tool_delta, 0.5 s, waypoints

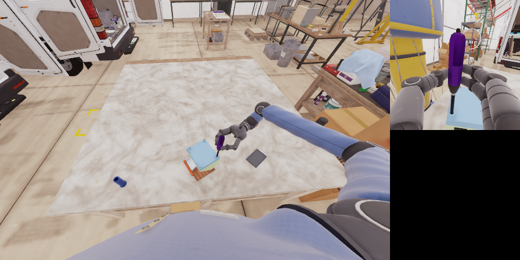R 142 618 388, -80 6 -59, -59 -1 80, 23, tips 0 -24 176, 15 22 178, -15 22 178. Base. Head -4 51. Camera 953, 0 78 62, 100 0 0

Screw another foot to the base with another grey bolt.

R497500500500500500486t500529487i500478492m500476490 B500500500
